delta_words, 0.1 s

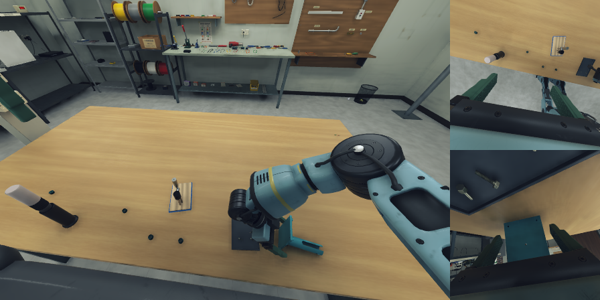R 198 568 168, 72 66 -21, 28 0 96, 98. L -422 139 247, 0 100 0, 99 0 -10, 110. Base. Camera 602, 0 69 72, 100 0 0

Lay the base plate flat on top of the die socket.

R right 0 tipaway 0 close 40 L right 0
